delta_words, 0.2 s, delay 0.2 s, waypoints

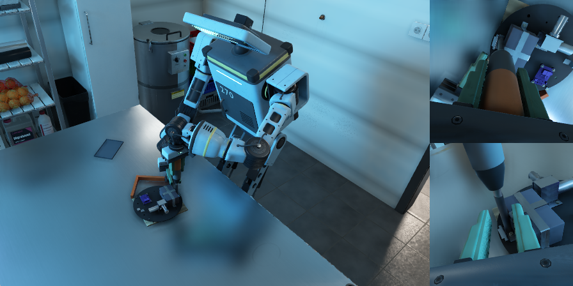R -119 1035 1098, 28 25 -93, -96 -1 -29, 26. L -108 944 1066, -1 100 -1, -78 -2 -63, 34. Base. Camera 1113, 3 60 80, 100 -5 0

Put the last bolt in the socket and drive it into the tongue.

R right 5 down 2 near 14 L right 1 near 1 tipaway 0 close 34 B500500500
